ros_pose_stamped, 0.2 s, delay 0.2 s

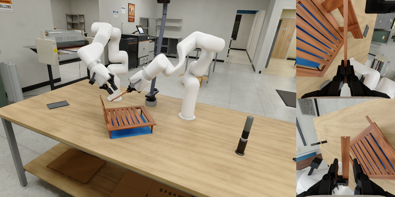R 504 -42 289, 0 70 -71, 0 -71 -70, 36. L 380 12 259, 0 -71 -71, 0 -71 71, 4. Camera 1315 540 646, -85 -37 -38, -42 91 5
right_pose: {position: {x: 0.5037, y: -0.0425, z: 0.2888}, orientation: {x: -0.924, y: 0.001, z: 0.003, w: 0.381}}
right_gripper: {position: 0.0359}
left_pose: {position: {x: 0.3803, y: 0.0115, z: 0.2585}, orientation: {x: 0.924, y: 0.000, z: -0.002, w: 0.383}}
left_gripper: {position: 0.0045}

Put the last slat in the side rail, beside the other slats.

right_pose: {position: {x: 0.5047, y: -0.0390, z: 0.2858}, orientation: {x: -0.924, y: 0.001, z: 0.003, w: 0.381}}
left_pose: {position: {x: 0.3801, y: 0.0107, z: 0.2580}, orientation: {x: 0.924, y: 0.000, z: -0.001, w: 0.383}}
left_gripper: {position: 0.0000}
